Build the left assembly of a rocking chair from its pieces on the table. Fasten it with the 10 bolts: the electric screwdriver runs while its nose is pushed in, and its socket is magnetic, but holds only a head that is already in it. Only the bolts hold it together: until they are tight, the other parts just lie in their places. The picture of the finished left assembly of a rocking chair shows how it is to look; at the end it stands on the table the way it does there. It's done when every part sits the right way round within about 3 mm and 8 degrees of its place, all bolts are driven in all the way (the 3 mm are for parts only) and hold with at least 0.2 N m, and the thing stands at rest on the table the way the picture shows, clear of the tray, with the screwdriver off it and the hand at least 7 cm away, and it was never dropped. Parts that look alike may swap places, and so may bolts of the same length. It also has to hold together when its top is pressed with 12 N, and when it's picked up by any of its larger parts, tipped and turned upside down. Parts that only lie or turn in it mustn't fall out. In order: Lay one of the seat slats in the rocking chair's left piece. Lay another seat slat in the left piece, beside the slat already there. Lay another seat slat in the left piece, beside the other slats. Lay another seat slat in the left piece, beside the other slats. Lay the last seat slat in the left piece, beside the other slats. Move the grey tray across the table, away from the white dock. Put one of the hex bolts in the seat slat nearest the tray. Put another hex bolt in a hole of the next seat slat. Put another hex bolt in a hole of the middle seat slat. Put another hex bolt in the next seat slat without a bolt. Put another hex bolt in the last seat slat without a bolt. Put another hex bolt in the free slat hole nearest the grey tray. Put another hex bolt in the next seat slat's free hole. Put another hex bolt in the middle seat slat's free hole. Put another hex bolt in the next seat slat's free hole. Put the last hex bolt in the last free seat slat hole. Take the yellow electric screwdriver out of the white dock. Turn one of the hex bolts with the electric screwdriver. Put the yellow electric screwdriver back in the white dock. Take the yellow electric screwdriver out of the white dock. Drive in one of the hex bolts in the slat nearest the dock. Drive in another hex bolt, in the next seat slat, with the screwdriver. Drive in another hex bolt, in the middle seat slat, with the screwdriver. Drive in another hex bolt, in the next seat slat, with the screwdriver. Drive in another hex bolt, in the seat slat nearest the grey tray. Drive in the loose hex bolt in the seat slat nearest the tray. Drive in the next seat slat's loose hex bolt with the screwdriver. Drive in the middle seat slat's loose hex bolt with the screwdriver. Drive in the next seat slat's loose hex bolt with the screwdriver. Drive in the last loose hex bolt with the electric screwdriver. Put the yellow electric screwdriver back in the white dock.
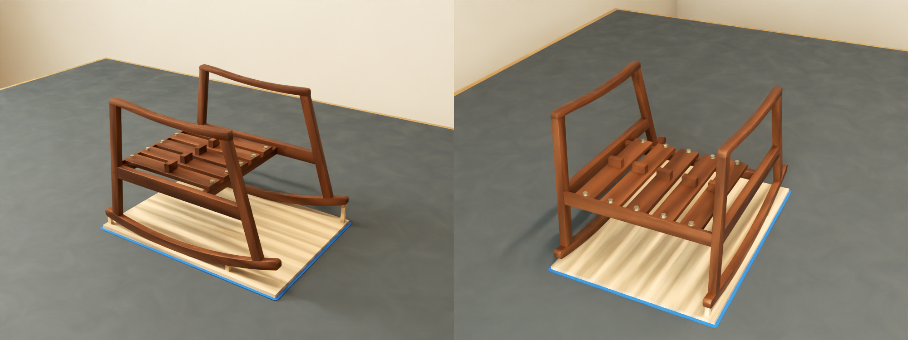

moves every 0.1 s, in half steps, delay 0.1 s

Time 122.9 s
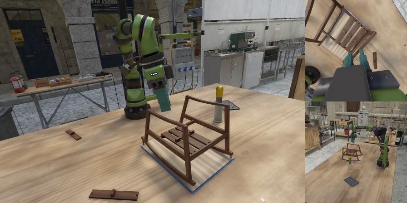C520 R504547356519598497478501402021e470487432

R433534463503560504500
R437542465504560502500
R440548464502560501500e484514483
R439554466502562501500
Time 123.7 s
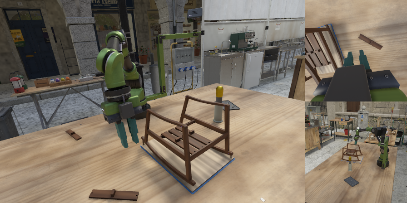C520 R477568341508599488409502459021e466494424

R449562472501560503500
R454568476501558503500
R459578479501552503500
R464574482499540502500
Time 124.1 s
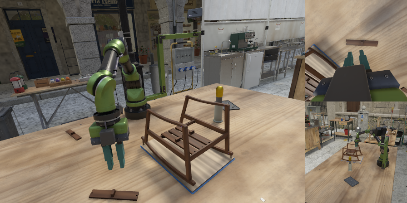C520 R466583335501599487400501500021e466501417

R479562489499524502500
R489544494499512502500
R496530498
R498518499500502500500
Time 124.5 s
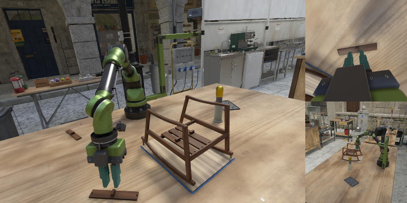C520 R463593334498599486401500512021e466506413

R498514499
R498510499
R500508500
R502506501
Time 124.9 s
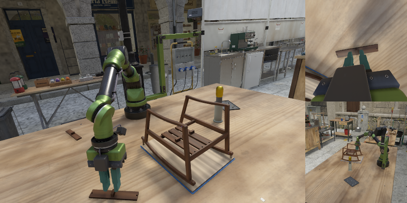C520 R463596334498599486401500513021e466507412

hold
hold
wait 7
R500502500
R497508501
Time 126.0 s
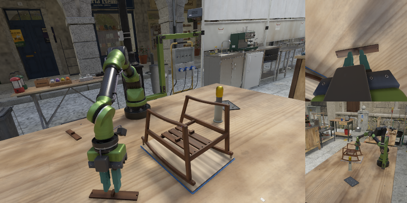C520 R463596334498599486401500513021e466508412

R497516501
R500518500
R500516500
R500510500
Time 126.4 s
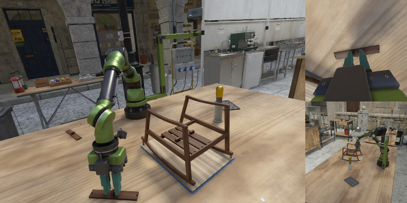C520 R463600334498599487401500513021e466509411

R500506500
R501504498
hold
hold
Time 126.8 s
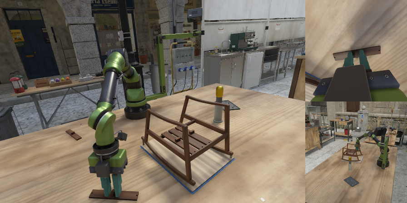C520 R463601334498599487401500513021e466510411

R500500500498500499478
hold
hold
hold
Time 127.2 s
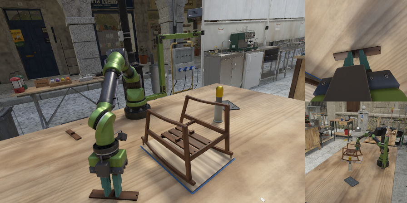C520 R463601334499599486401501513020e466509411

hold
hold
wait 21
R499496502
R499486502
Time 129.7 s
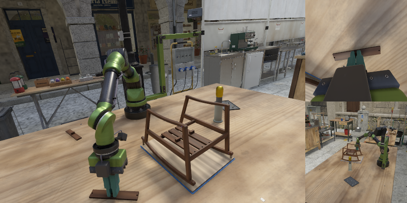C520 R463601334499599486401501513006e466509412

R501476503
R508466506500502500500
R515452510500504500500
R524428515500510500500
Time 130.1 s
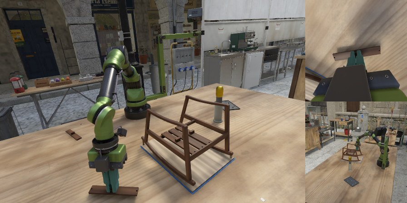C520 R464595335499599485401501514006e467504414

R531412518498516499500
R536406521498522499500
R539408525499526497500
R543412527499526497500
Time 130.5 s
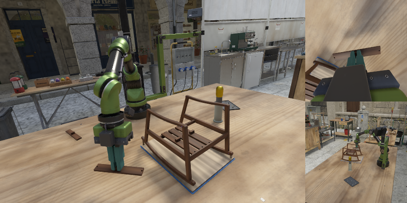C520 R471576339497599484404502527006e472494423

R547414531499526497500
R554416535499528497500
R560422536499528497500
R568430538499526497500
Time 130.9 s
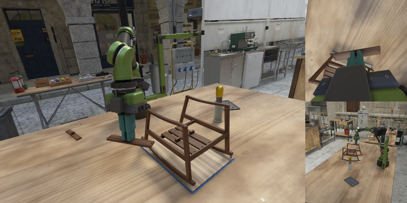C520 R482557346496599484412504546006e478487433

R575440539501524498500
R582450542500524500500
R587466545502524501500
R590486544503522499500
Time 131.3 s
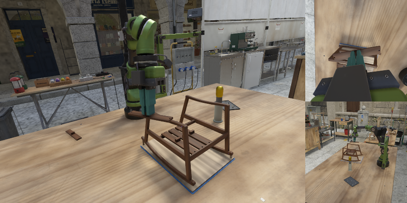C520 R499545355494599484422505562006e484483440

R591506542503522499500
R590526544502522501500e528504508
R583542543504520502500
R580556537504518502500
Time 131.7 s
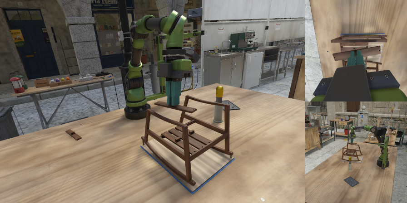C520 R518547364491599487433504574006e491484441

R576564532504516502500
R565570531504514502500
R546568524504510502500
R527560514
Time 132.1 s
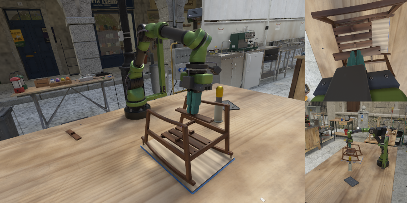C520 R533562371488599491442500582006e499489439

R512546506
R504530505
R499520502
R500512500
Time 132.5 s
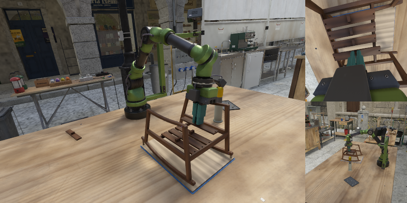C520 R536570373488599492443500582006e501490438

R501510498
R501508498
R500506500
hold
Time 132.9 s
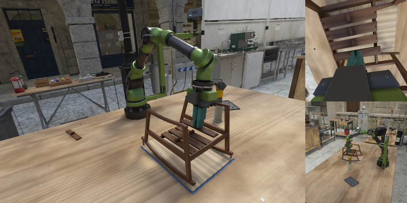C520 R536573373488599492443500582006e501491438

hold
hold
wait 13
R499504497
R499508497
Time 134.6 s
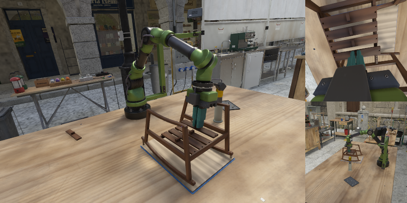C520 R536573373488599492443500582006e501491438

R501510498
R502508496
R502506496
R501506498
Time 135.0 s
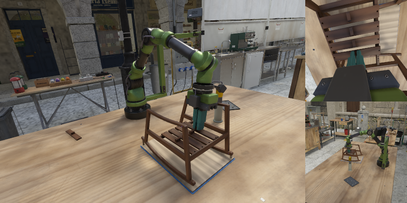C520 R536575372488599492443500582006e502492437

R501506498
hold
R501504498
hold
R503506499
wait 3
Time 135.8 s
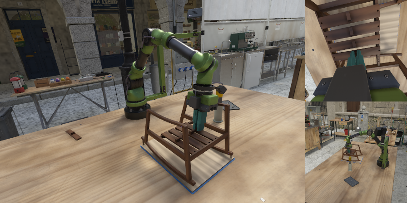C520 R536575372488599492443499582006e502492437

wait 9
R503506499498500499515
hold
R501504498
hold
hold
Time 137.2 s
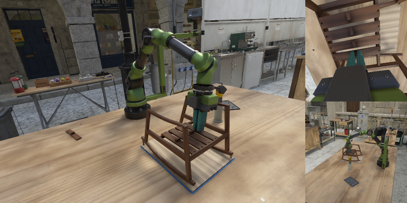C520 R536576372488599492443500582021e502492437

hold
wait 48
R499496502
R499486502
R496478503
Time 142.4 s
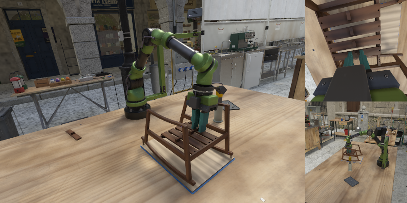C520 R536575372488599491443500582021e502491437

R491480504
R472484510503500499500
R449480516
R430476527505498498500
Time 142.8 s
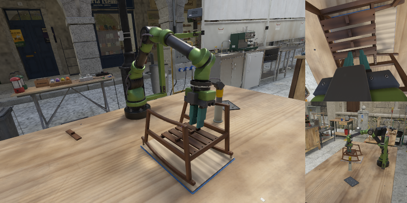C520 R532571374489599492443500582021e497487441

R415476533509496496500
R408480538510494494500
R405484543512492495500
R406490546513492493500
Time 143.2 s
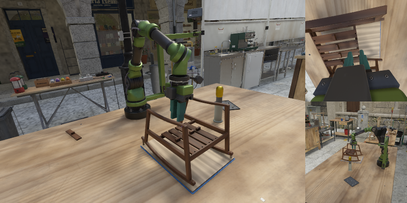C520 R513566381492600497440498580021e485479449

R406496546513492493500
R407502544513492493500
R407506544511494492500
R407510544511494492500
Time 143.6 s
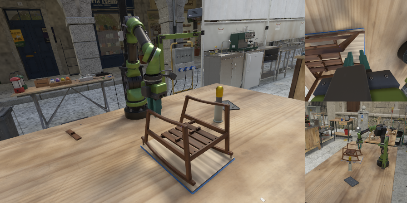C520 R493566391498600506435494576021e476475457

R405514543508494493500
R408516542508494493500
R409520541507494495500
R410522539507496495500
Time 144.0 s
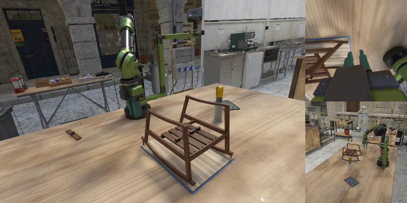C520 R473569401504599512431494572021e471473462

R407524540505496494500
R407524540504496493500
R408522538504496493500
R408520534504496493500
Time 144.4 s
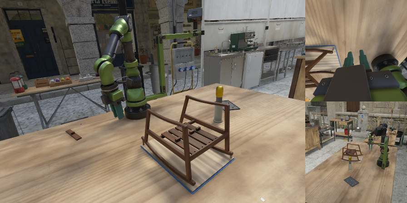C520 R453574409509598515429496570021e467473461

R408522534503496495500
R409524532503496495500
R408524529503496495500
R405524527500498496500
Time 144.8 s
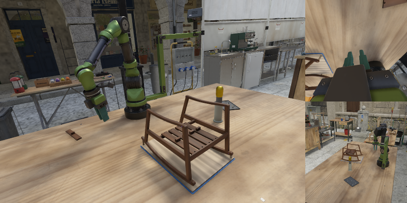C520 R433579417514597518427498568021e462476454

R403524526499498497500
R403524526499498497500
R402526524
R403528522500500500500e451536455
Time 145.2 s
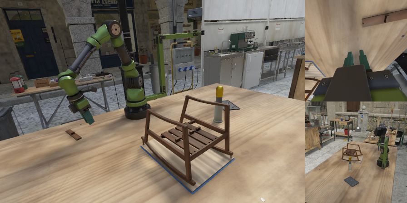C520 R411584423516597518426500567021e451481445

R406528521e458544447
R417526518e465546446
R432524514e471546451
R451522508e479538462
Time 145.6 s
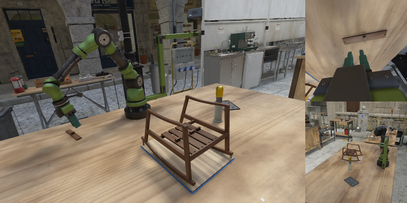C520 R392590427517597518426500567021e443491434

R469520504
R483518502e491520482
R493514501
R497510501
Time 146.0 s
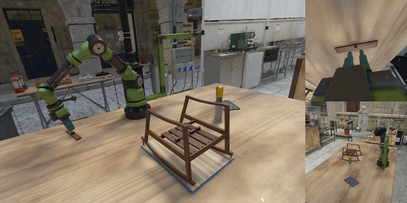C520 R386595428516597518426500567021e440496429

R500508500e500508491
R502506501
hold
R500502500
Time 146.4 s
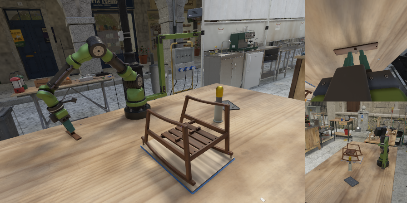C520 R386596428516597518426500567021e440497428

hold
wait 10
R500506500
R502514501
R502516501
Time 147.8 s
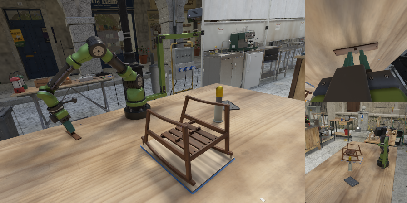C520 R386597428516597518426500567021e440497428

R500514500
R500510500
R501508498
hold
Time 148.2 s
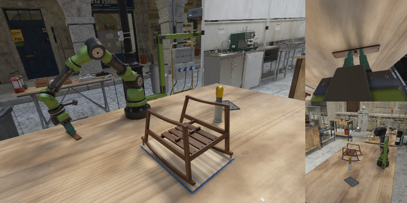C520 R386600428516597518426500567021e439499427

R500502500
R500500500500500500478
hold
hold
hold
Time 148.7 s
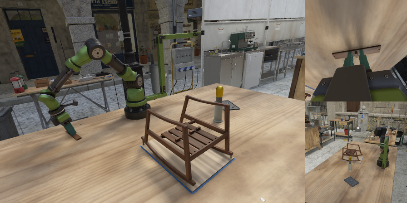C520 R386600428516597518426500567014e439499427

hold
hold
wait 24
R500496500
R500488500
